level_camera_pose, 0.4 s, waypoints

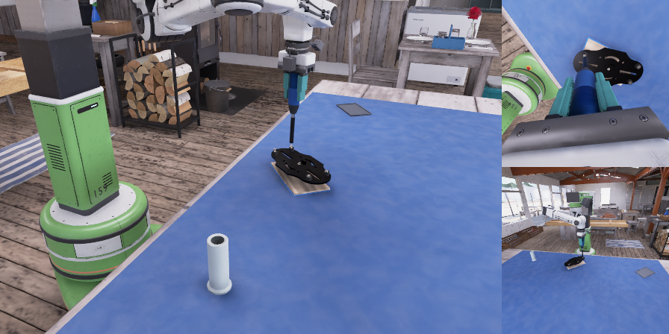R 129 335 1114, 0 100 0, 77 0 -63, 34. Base. Camera 557, 0 46 89, 100 0 0
R532584528500600500577500437034 B500500500

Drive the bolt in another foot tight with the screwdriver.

R532585529500600500577500437000
